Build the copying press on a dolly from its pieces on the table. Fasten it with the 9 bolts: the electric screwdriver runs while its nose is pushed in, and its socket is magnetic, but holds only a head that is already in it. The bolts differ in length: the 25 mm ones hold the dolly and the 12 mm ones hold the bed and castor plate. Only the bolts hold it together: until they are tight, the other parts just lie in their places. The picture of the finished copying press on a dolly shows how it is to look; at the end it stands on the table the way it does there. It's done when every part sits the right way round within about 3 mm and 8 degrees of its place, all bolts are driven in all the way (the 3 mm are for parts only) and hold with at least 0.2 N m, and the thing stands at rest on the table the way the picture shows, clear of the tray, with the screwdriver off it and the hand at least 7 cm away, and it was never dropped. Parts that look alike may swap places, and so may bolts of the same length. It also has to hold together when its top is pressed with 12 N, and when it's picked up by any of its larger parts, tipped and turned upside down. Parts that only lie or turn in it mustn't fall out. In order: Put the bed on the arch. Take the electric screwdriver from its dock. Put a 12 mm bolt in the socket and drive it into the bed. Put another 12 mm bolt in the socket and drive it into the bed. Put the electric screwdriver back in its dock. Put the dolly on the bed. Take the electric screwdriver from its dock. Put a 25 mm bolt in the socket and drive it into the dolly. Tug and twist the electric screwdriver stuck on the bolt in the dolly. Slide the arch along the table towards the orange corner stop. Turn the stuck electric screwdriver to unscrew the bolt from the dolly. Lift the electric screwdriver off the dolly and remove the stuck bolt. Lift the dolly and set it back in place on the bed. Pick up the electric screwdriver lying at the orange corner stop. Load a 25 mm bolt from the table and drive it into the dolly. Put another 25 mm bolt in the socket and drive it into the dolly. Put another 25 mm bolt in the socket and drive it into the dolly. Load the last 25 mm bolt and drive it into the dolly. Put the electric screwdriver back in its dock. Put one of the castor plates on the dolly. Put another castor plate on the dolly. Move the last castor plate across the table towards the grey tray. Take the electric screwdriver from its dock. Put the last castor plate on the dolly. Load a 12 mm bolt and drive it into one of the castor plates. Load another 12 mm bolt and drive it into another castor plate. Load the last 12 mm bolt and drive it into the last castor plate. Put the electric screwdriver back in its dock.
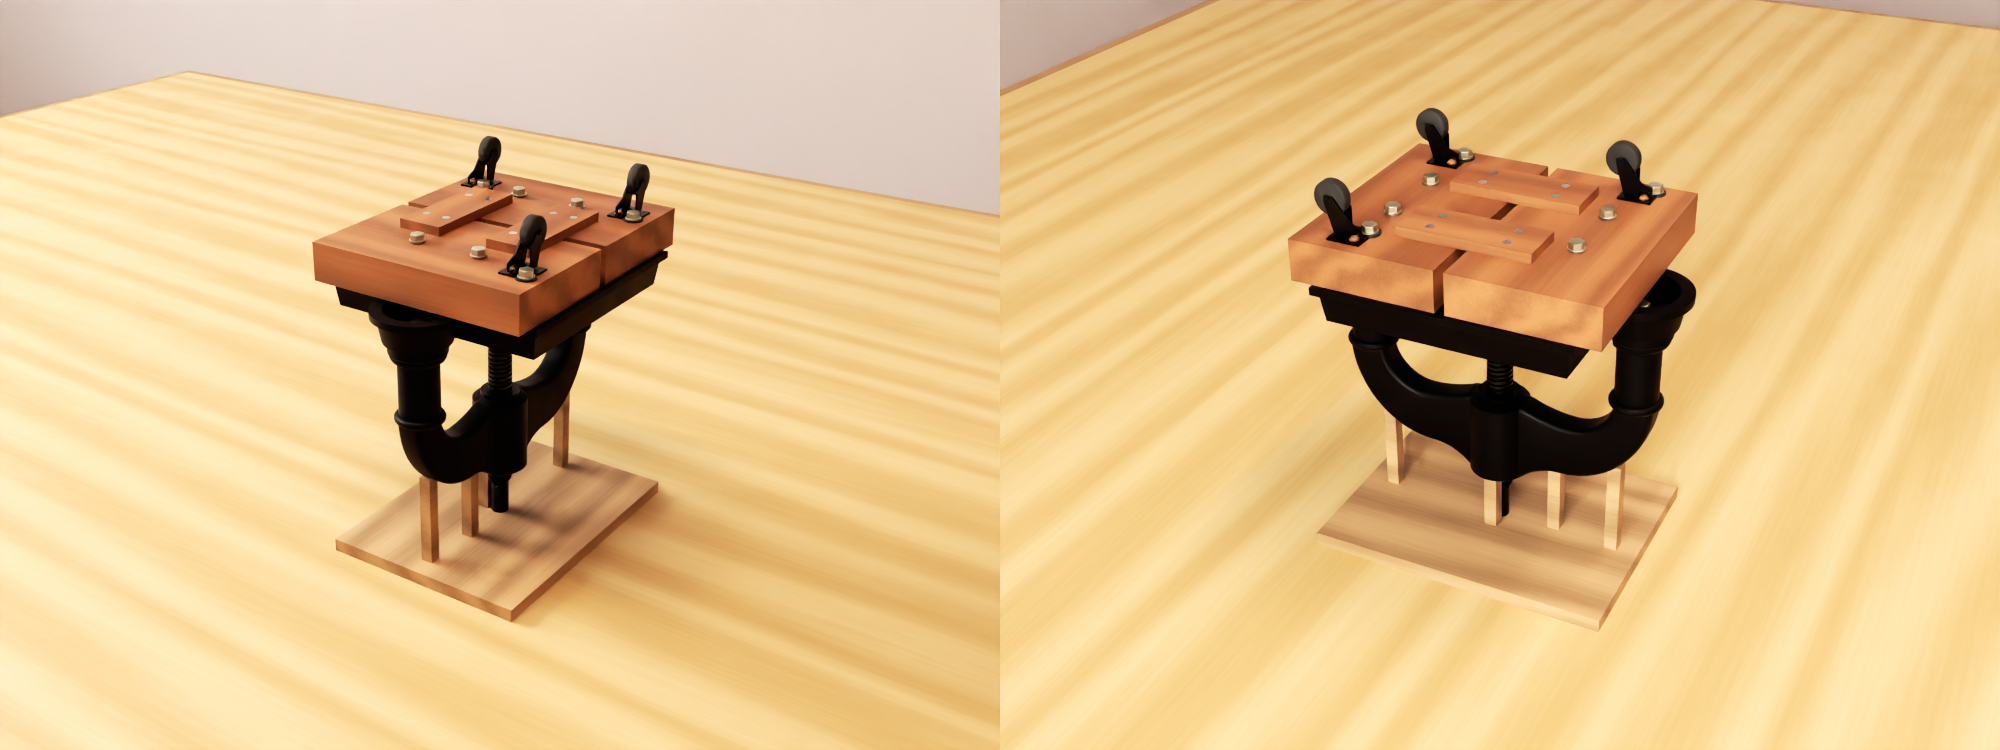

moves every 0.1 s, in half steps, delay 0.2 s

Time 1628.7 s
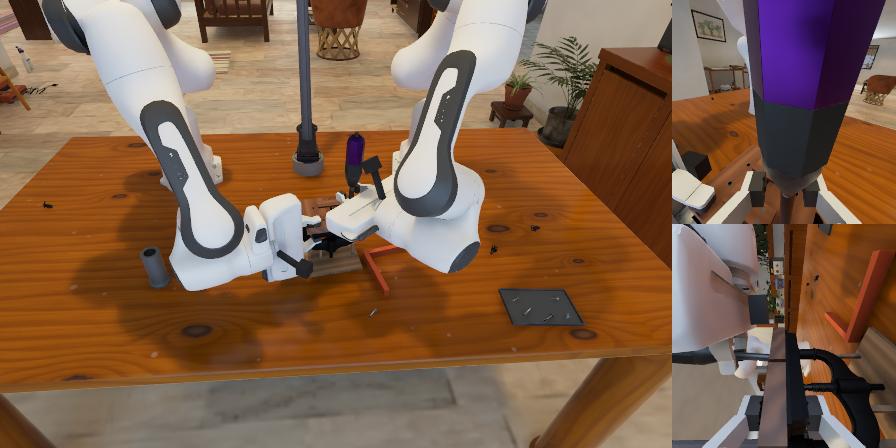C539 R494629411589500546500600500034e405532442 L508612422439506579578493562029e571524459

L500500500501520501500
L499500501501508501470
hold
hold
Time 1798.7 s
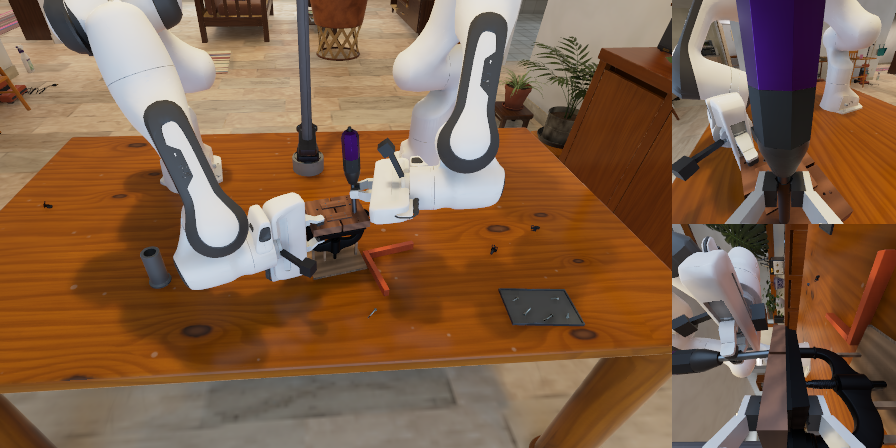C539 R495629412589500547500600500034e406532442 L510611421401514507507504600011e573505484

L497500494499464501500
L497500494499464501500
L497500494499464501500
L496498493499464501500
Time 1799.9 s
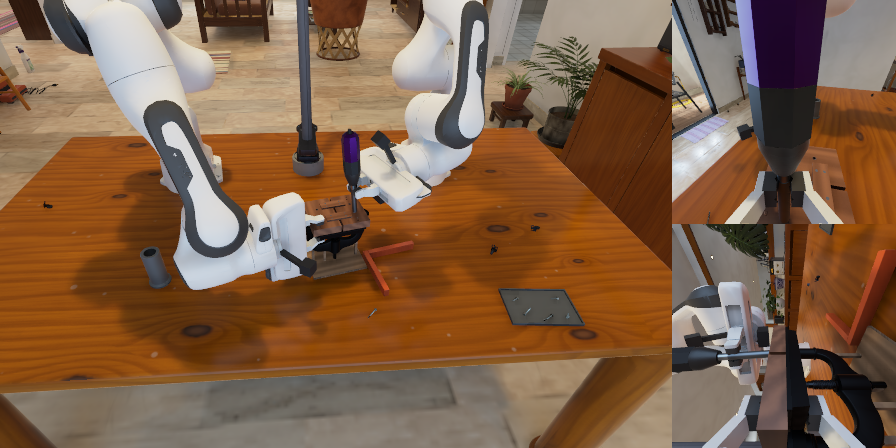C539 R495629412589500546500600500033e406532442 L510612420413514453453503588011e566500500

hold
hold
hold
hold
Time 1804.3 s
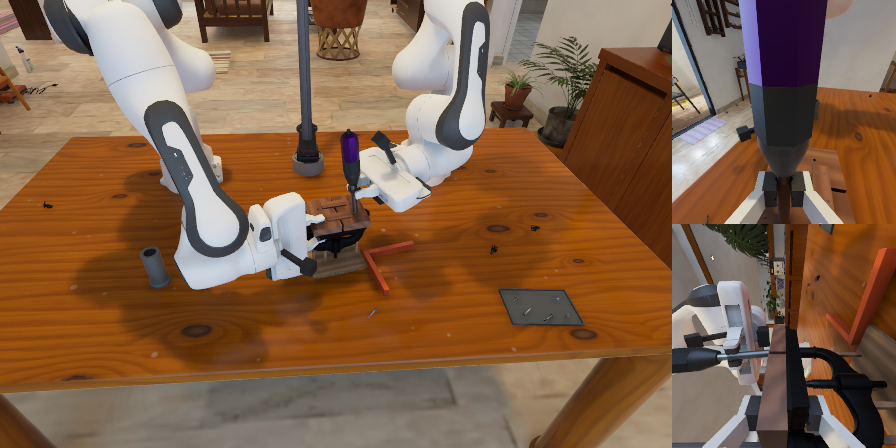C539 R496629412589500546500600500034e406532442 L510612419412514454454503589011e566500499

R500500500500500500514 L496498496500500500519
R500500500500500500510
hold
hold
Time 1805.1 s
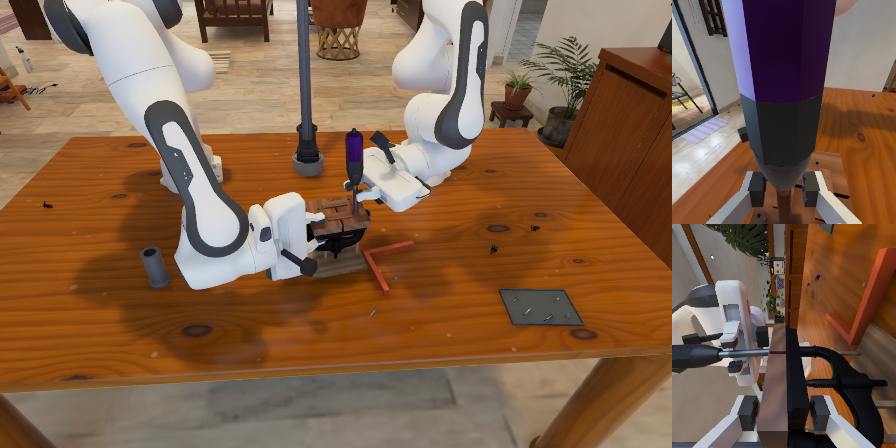C539 R496629412589500546500600500043e406532442 L510611419413514453453504588030e566500500

hold
hold
hold
R503500497 L499500501500510500500
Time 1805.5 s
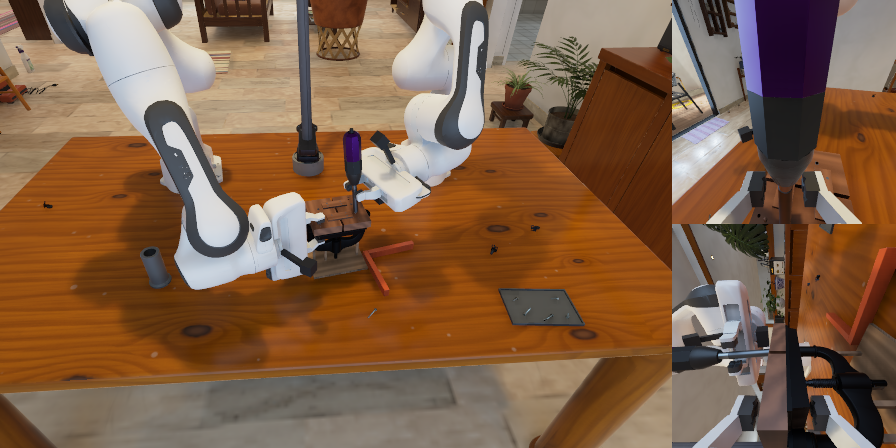C539 R496629412589500546500600500043e406532442 L510611419413514453453504588030e566500500

R506498494 L499500501501520501500
R508500494 L499500501503534500500
R508500494 L497500503503546500500
L499500504503554500500
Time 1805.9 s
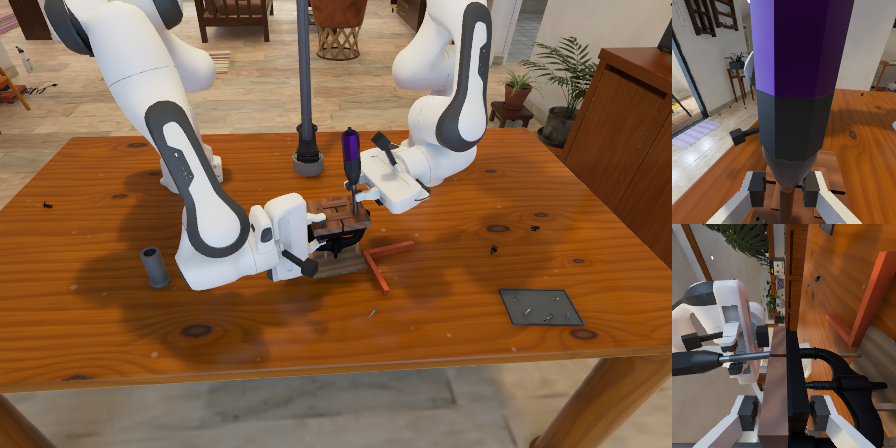C539 R496629411589500546500600500043e406532442 L509611419408514462462503593030e567501498

R503498497500500500460 L499500504506554500500
R501500499500500500460 L499500504506554500500
R500500500500500500460 L499500504504554501500
R500498500500500500466 L501500504503554500500e527532442
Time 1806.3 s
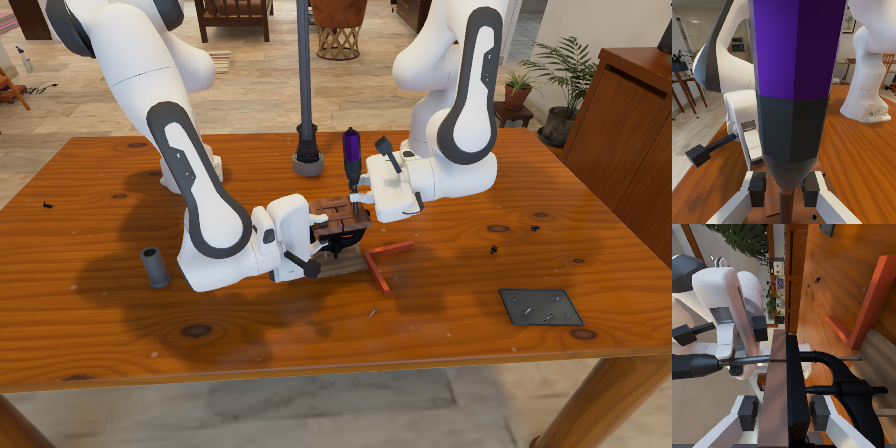C539 R497629411589500546500600500037e406533442 L509611420401514500500500600030e572504488

L500500506504554499500
L501500504506554500500
L499502504504554501500
L499502504504554501500
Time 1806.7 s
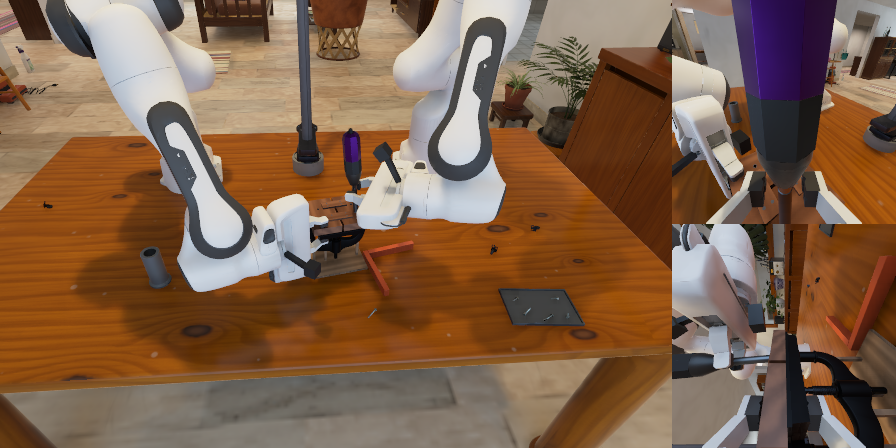C539 R497629411589500546500600500034e407533442 L509611421409514539539496592030e577510476

L499500504506554500500
L500500503506554500500
L500500503504554501500
L499500504503544500500
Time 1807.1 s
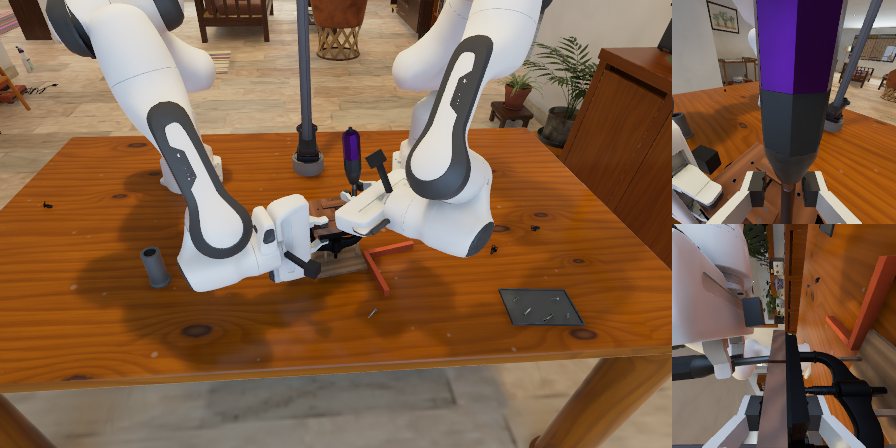C539 R497629411589500546500600500034e407533442 L510611422432512572572493569030e577520464

L499500501503532500500
L497500500501520501500
L499500501501508501470
hold
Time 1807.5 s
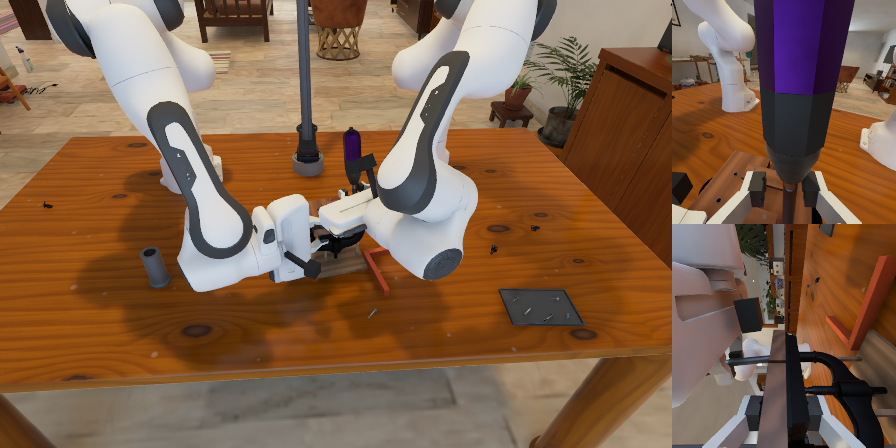C539 R498629411589500546500600500034e407533442 L510612422456511589589492545030e574529455

hold
hold
hold
hold
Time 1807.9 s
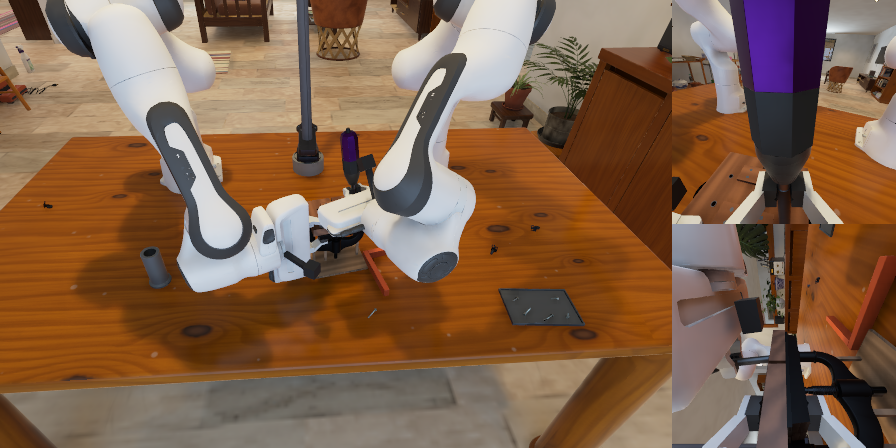C539 R497629410589500546500600500034e406533442 L510611423458510590590491543010e574530454

hold
L493500501500494503500
L494500500500484503500
L496500499500476503500
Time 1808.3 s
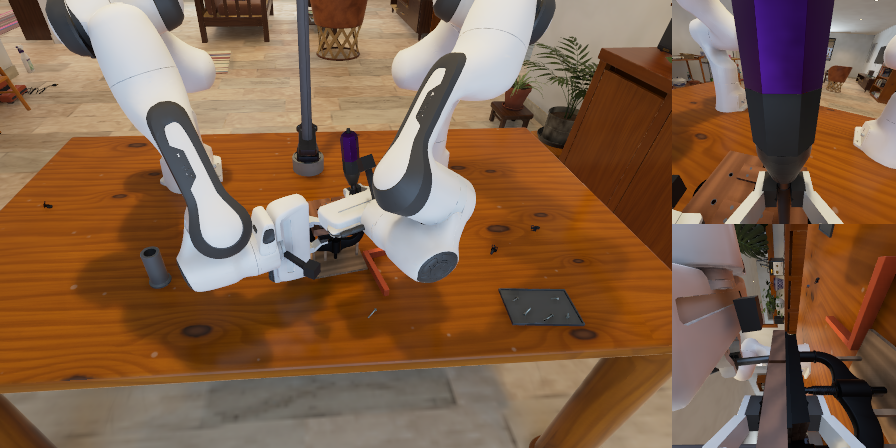C539 R497629410589500546500600500034e406533442 L510611422458511590590491543011e573530454

L493498499500470503500
L491498497500464503500
L493498499500462503500
L496498499500462503500
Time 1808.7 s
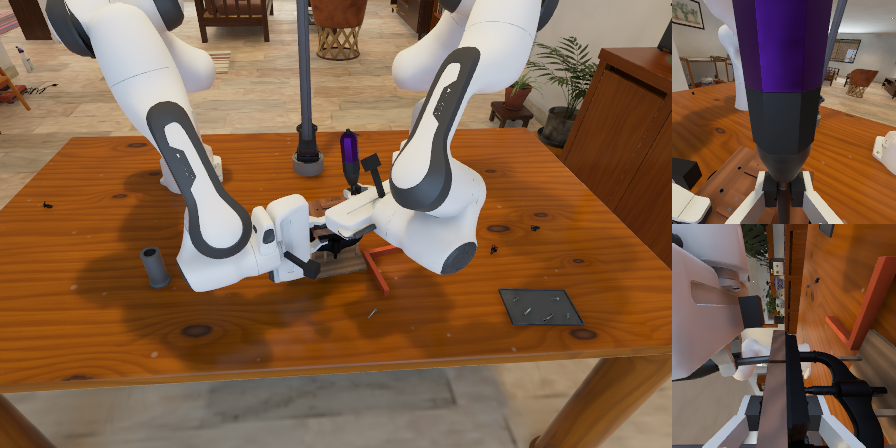C539 R497629410589500546500600500034e406533442 L510611422442511581580491559010e576526457

L493498499499464501500
L494498497499464501500
L494498497500462503500
L494500497500462503500
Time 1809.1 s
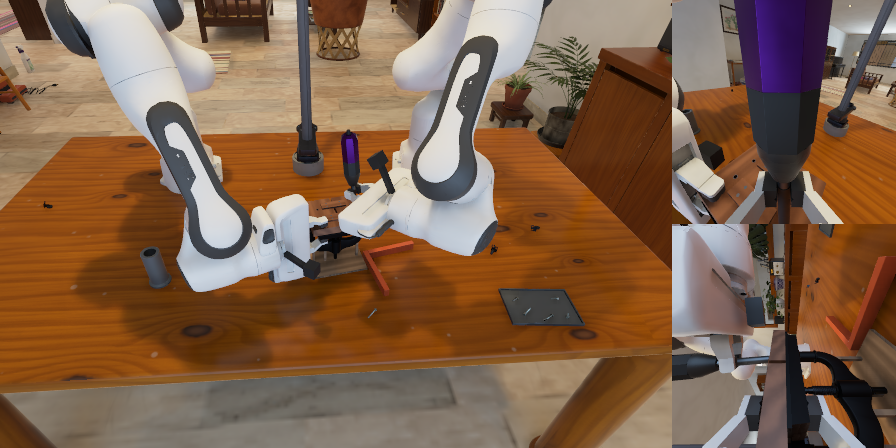C539 R497629410589500546500600500033e406533442 L509611421422511562561491578011e578519464

L496500499499464501500
L496500499499464501500
L497500497501464501500
L497500497501466501500
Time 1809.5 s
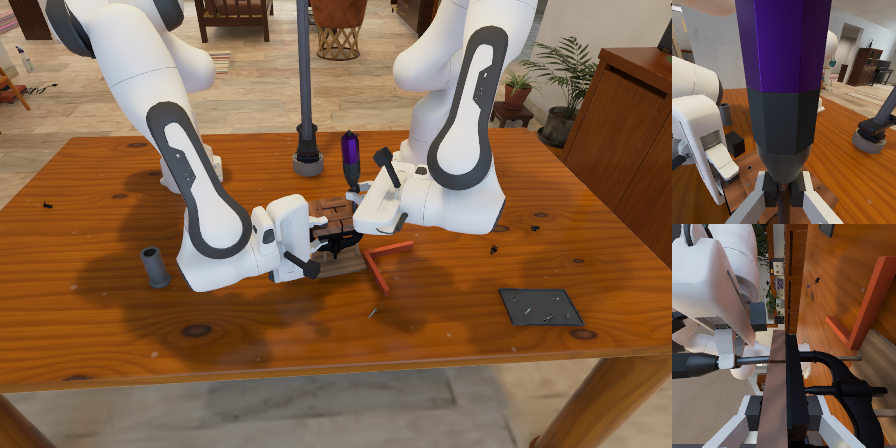C539 R497629410589500546500600500034e406533442 L509611421408511538537492592011e578513472

L497500497499464501500
L496500499499464501500
L499500499501464501500
L500498500503466500500
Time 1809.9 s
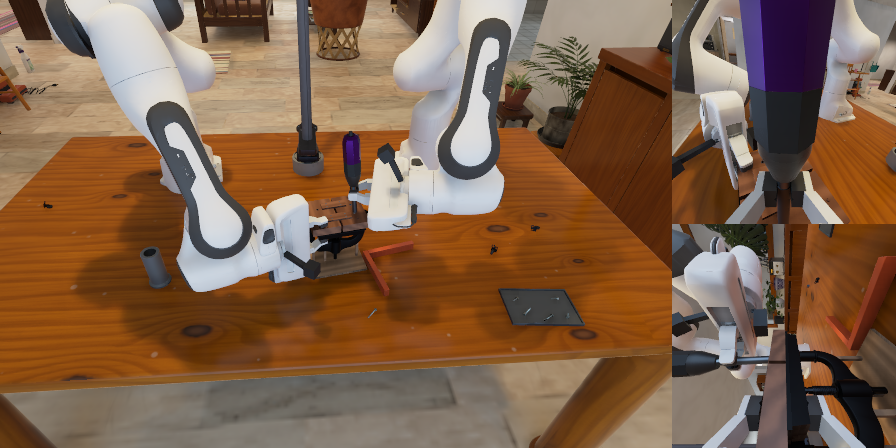C539 R497629410589500546500600500034e406533442 L509611420401510512511492599011e576508479

R501500501 L500498500501466499500
L500498500500466500500
L499498499501464501500
L499498499501466501500
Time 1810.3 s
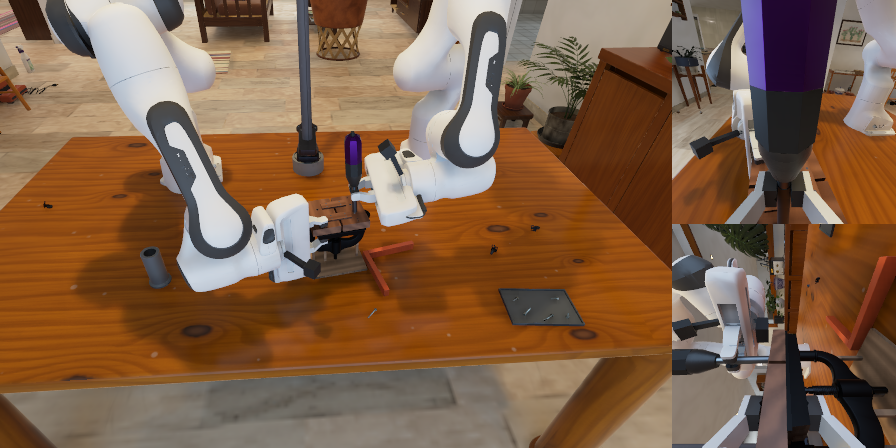C539 R497629410589500546500600500034e406533442 L509611419402511485485492599011e573504487

L500500500501468501500
L500500500501472501500
L499500501501478501500
L497500503501488501500
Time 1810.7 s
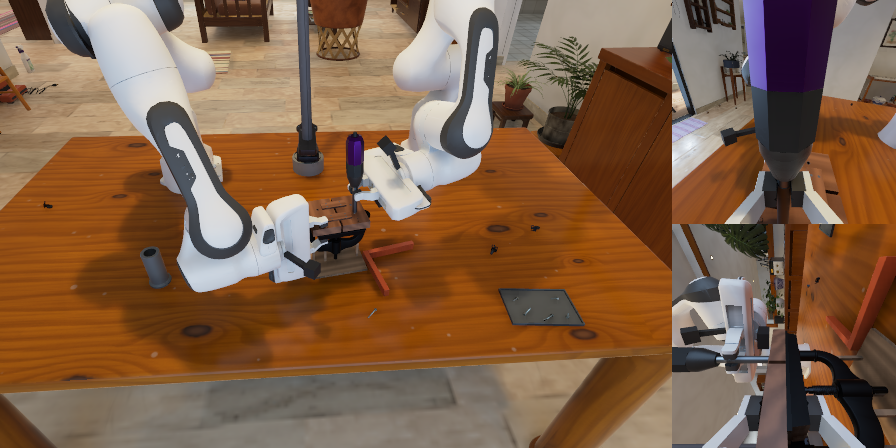C539 R497629410589500546500600500033e407533442 L510611418408510461460492592010e569502494

hold
L496500501
hold
hold
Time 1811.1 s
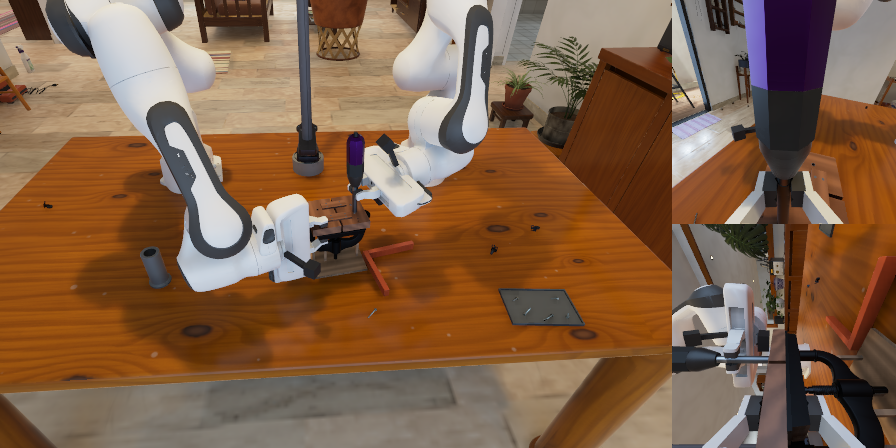C539 R497629410589500546500600500034e406533442 L511611418412511454453493588011e567501497

hold
hold
hold
hold
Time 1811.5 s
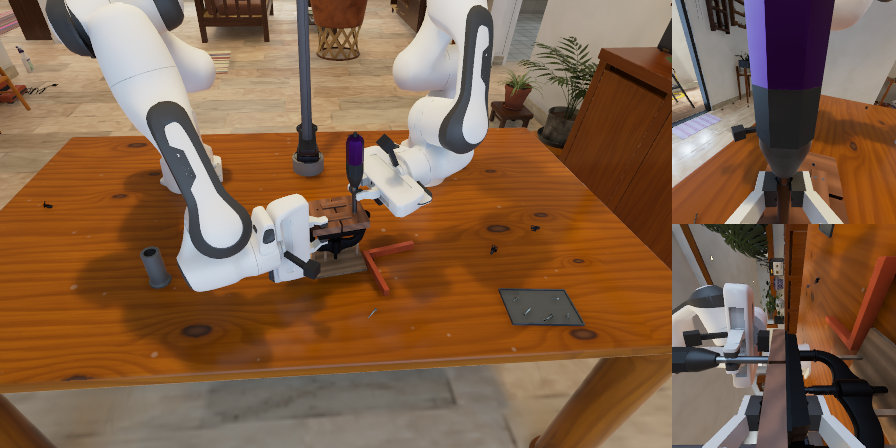C539 R497629411589500546499600500033e407532442 L511611419412511455454492588010e567501497

hold
hold
hold
hold
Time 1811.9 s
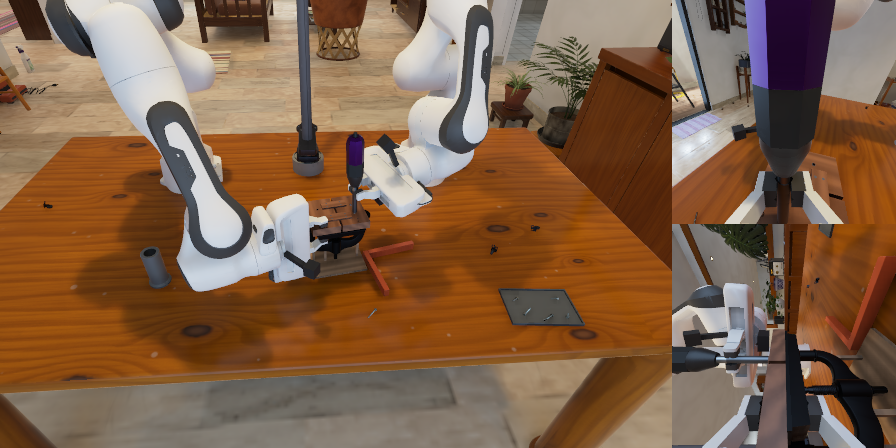C539 R497629411589500546500600500034e406533442 L511611418412511454453492588010e567501497

hold
hold
hold
hold
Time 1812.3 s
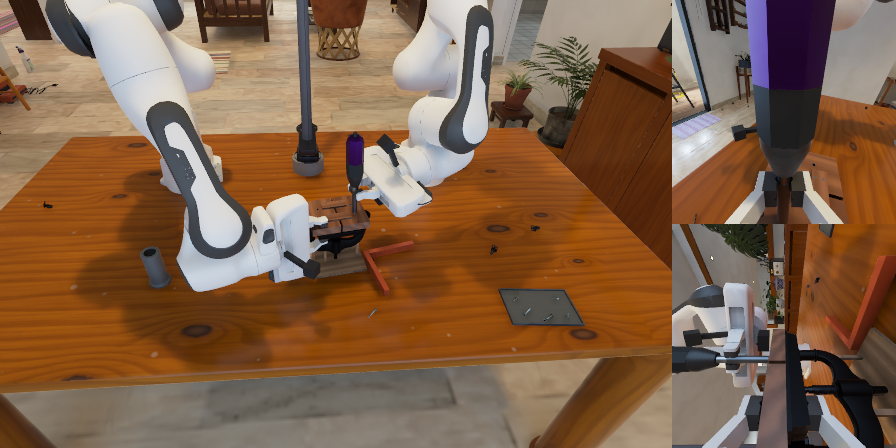C539 R497629411589500546500600500034e406533442 L511611418412511454453492588010e567501497

hold
hold
hold
hold
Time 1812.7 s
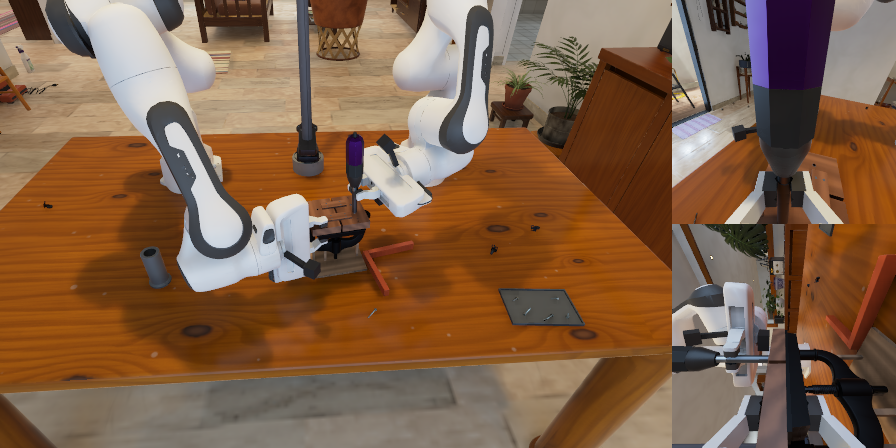C539 R497629411589500546500600500034e406533442 L511611418412511454453492588011e567501497

hold
hold
hold
hold
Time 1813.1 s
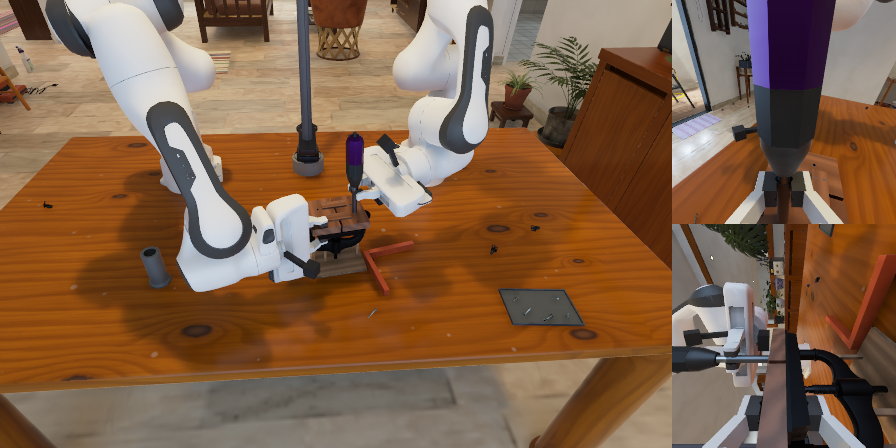C539 R497629411589500546500600500034e406533442 L511611418412511454453492588010e567501498

hold
hold
hold
hold
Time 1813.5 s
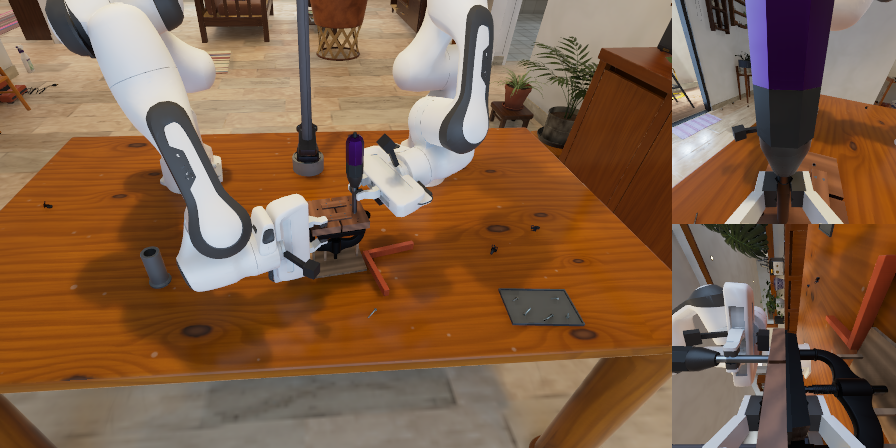C539 R497629411589500546500600500033e406533442 L511611418412511454453492588010e567501497

hold
hold
hold
hold
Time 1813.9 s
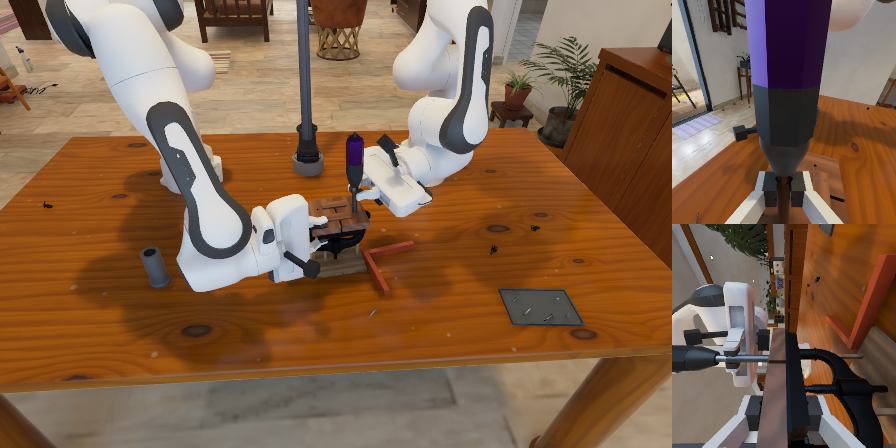C539 R497629411589500547500600500033e406533442 L511611418412510453452492588010e567501497

hold
hold
hold
hold
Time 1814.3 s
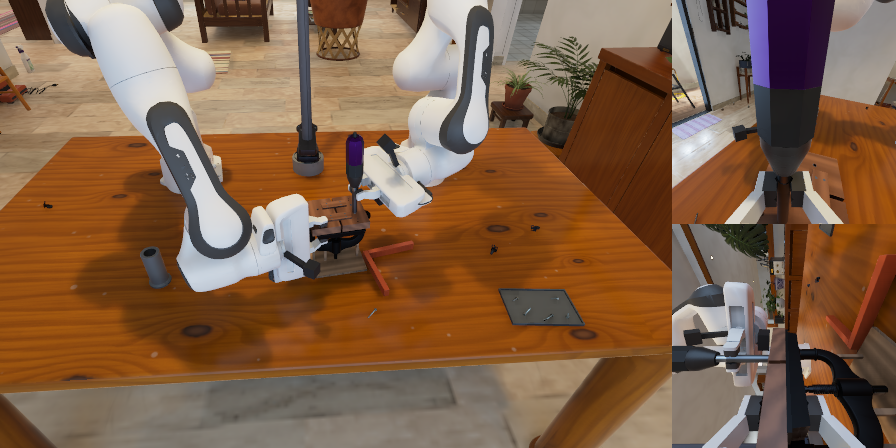C539 R497629411589500546500600500034e406533442 L511611418412510453452493588011e567501497

hold
hold
hold
hold
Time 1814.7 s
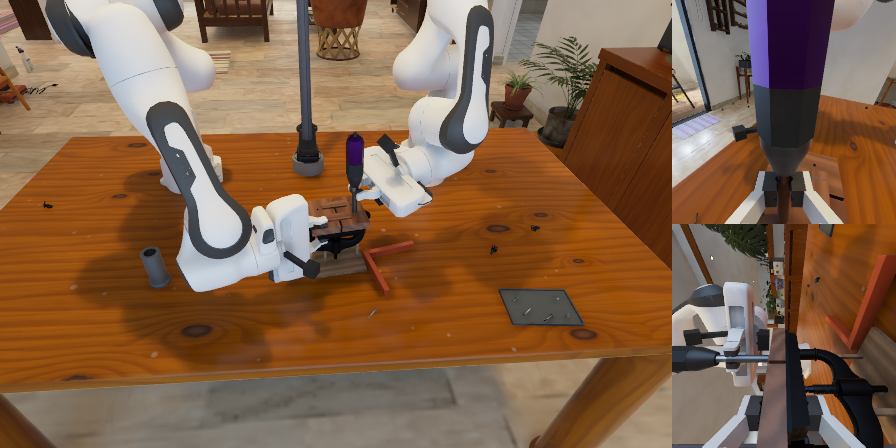C539 R497629411589500546500600500034e406533442 L511611418412511454453492588011e567501497

L493500501501500501519
hold
hold
hold
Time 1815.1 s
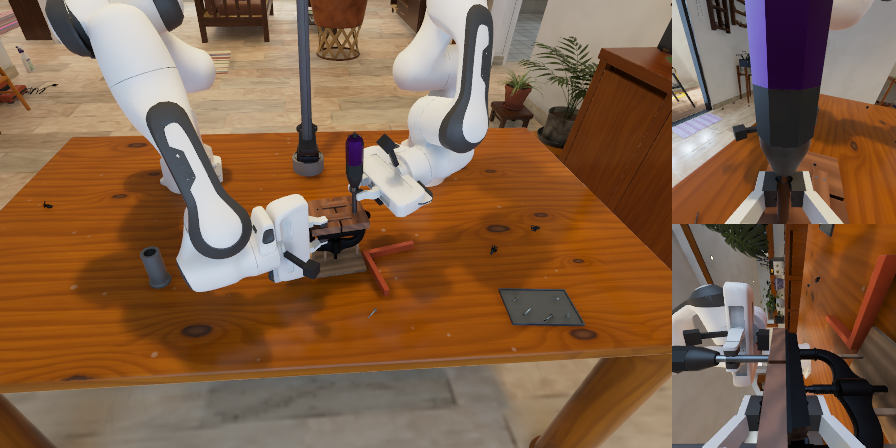C539 R497629411589500546500600500033e406533442 L511611418412511454453492588011e567501498

hold
hold
L500500500499506501500
L499500501499516501500
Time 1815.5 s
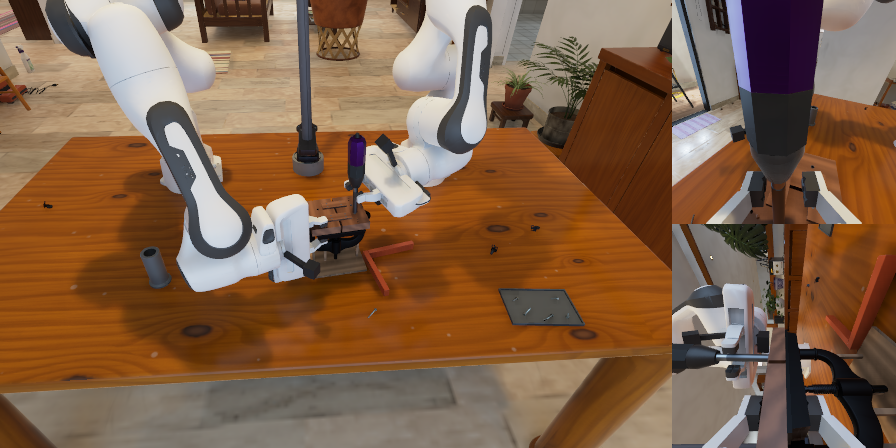C539 R497629411589500546500600500033e406533442 L510611419412511454453491588030e567501497

L499500501500528503500
L499498501500542503500
L497500503500550503500
L497500503499554501500
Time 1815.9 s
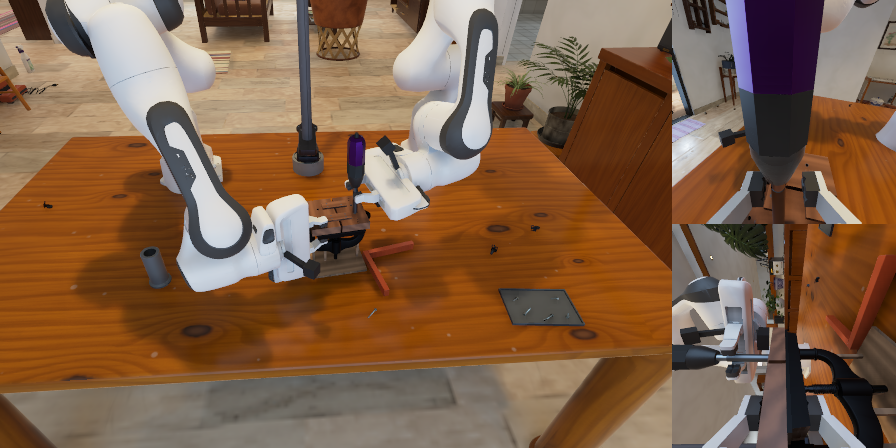C539 R497629411589500546500600500033e406533442 L509611419406509468467491594030e569502494

L500500503500554503500
L500500503500554503500
L499500504500554503500
L499500504500554503500
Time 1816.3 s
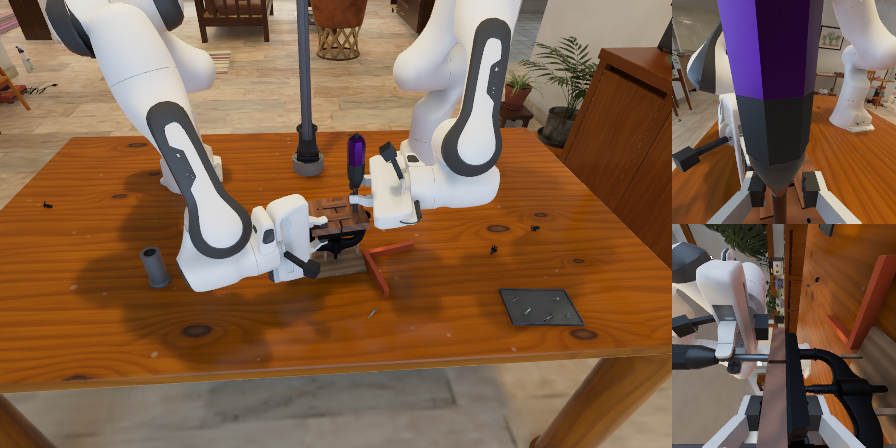C539 R497629411589500546500600500033e406533442 L509611420400507507506491599030e575506482

L500500503500554503500
L500500503500554503500
L500500503501554501500
L501502504501554501500
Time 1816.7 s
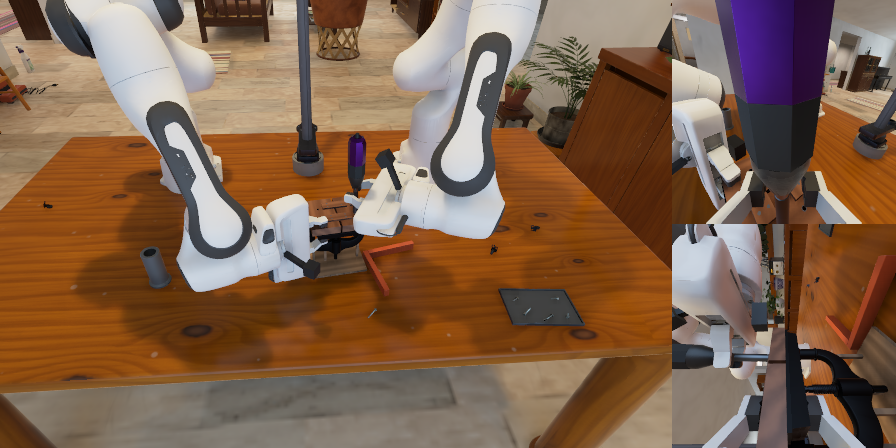C539 R497629411589500546500600500033e406533442 L509611421413505550549492587030e579517467

L501502504501552501500
L500500503501552501500
L501498501501548501500
L500500503501540501500
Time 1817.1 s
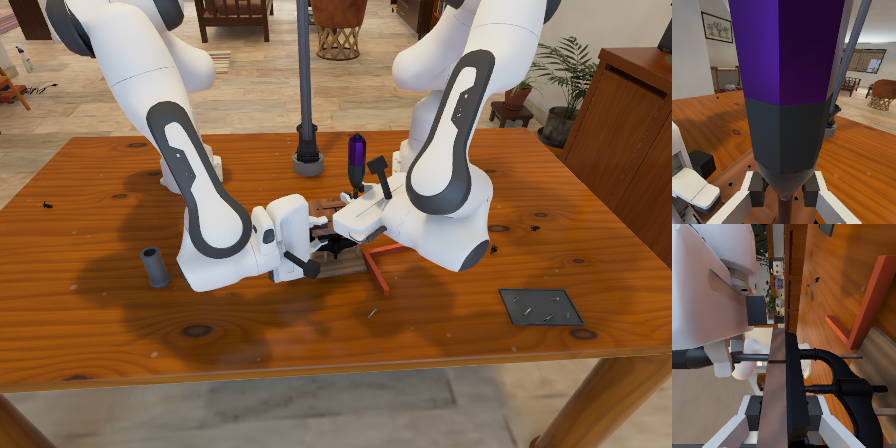C539 R497629411589500546500600500033e406533442 L510611421435505576576491565030e578524459

L499500501501526501500
hold
L499498499501502501470
hold
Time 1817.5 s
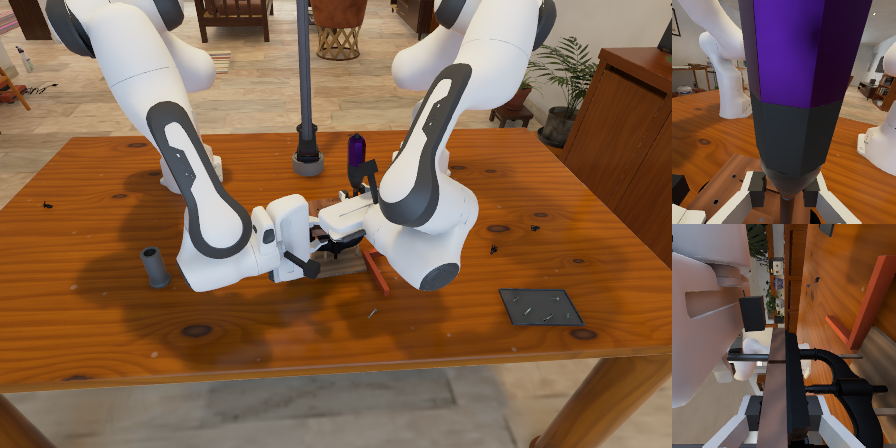C539 R497629411589500546500600500033e406533442 L510611421456504590589491544030e574533452

hold
hold
hold
hold
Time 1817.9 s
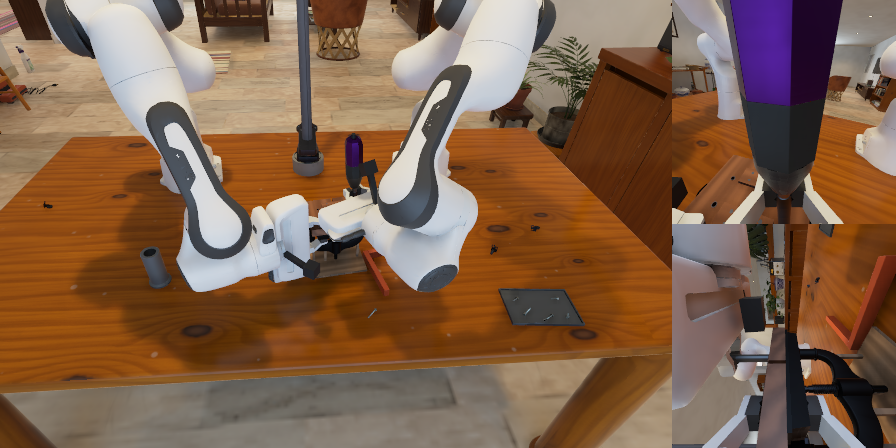C539 R497629410589500546500600500033e406533442 L510611422456503590589491544010e574533452

L497500497497498500500
L497500497499490501500
L499500496499480501500
L500500494497470500500
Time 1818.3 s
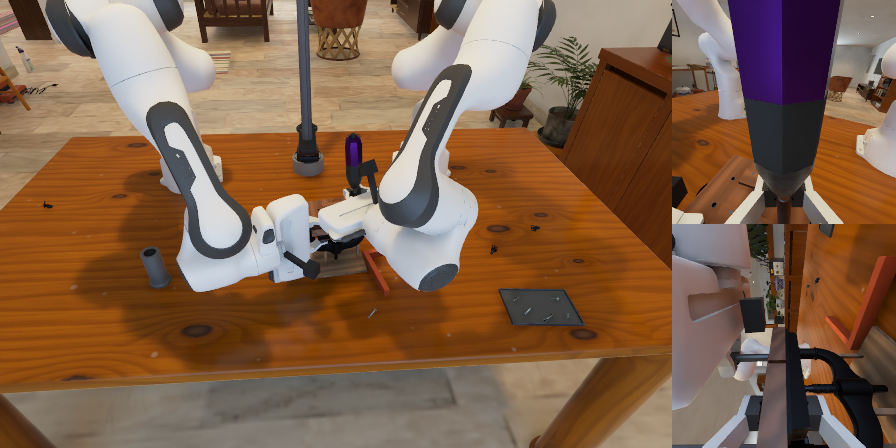C539 R497629410589500546500600500033e406533442 L510611422454503589588490546011e574533452

L497500494497466500500
L500500494497464500500
L500498494497464500500
L500498494499462501500
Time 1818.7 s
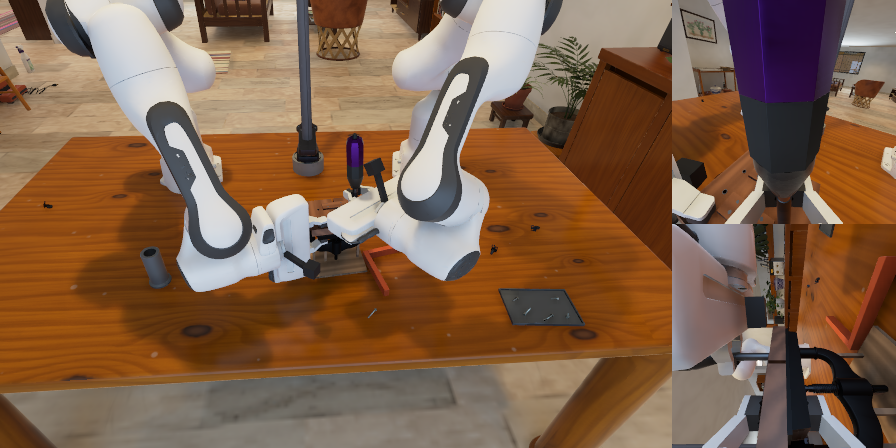C539 R497629410589500546500600500034e406533442 L509611421437503578577490563010e577528456

L501498496499464501500
L500500494497464500500
L500500494499464499500
L501498496500464500500
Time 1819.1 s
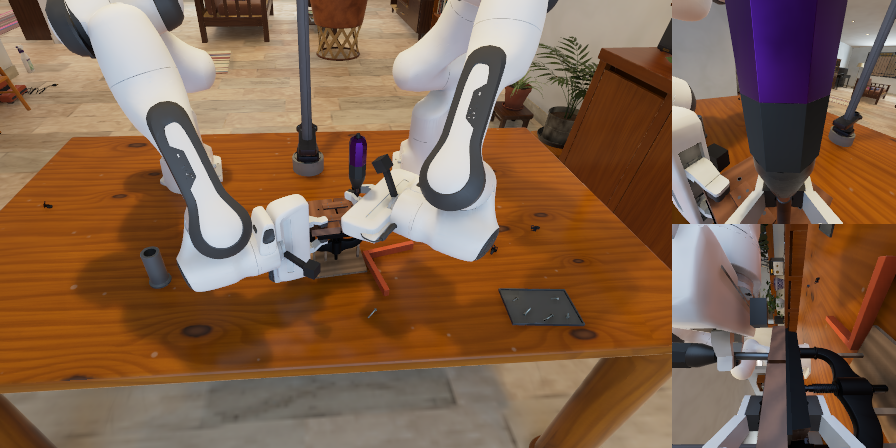C539 R497629410589500546500600500034e406533442 L509611420419503558558491581010e579521463

L503498497500464500500
L504500496500466500500
L504500496499464499500
L503500497500464497500
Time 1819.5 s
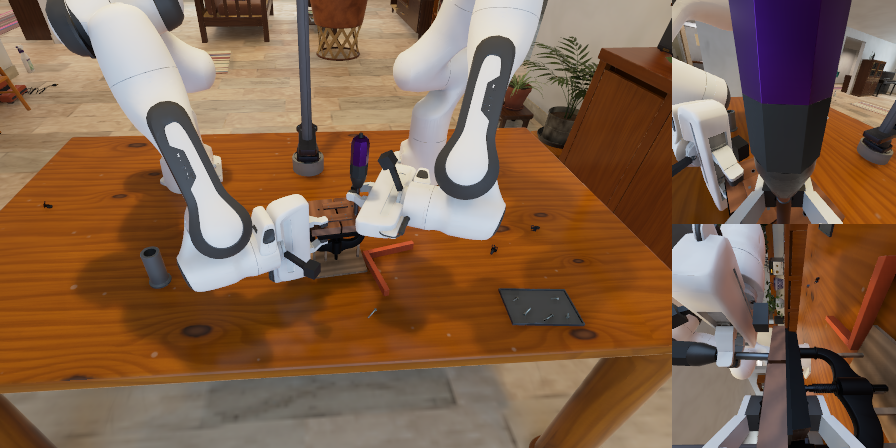C539 R497629410589500546499600500033e407533442 L509611419405502531531491595010e579513471

L503500497501466499500
L504500499501466499500
L506500500501466499500
L503500500501464499500
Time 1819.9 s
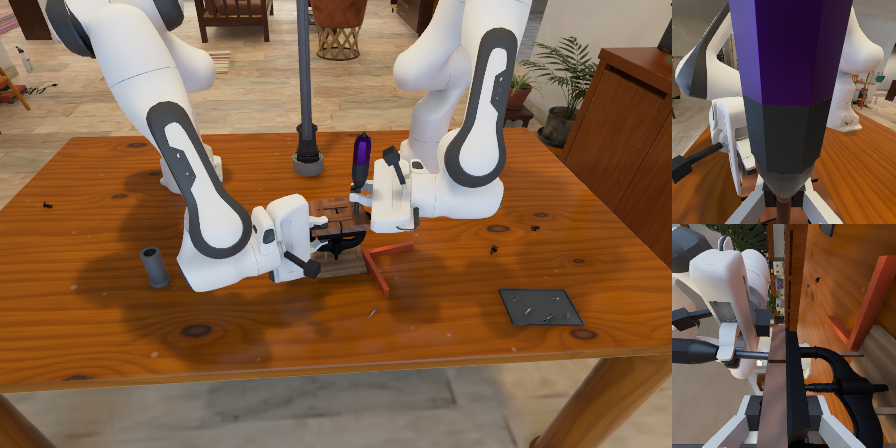C539 R497629411589500546500600500034e406533442 L509611418400503507507492599010e577510477

L503502500501464499500
L504502501501468499500
L504502501501466499500
L504500504501464499500
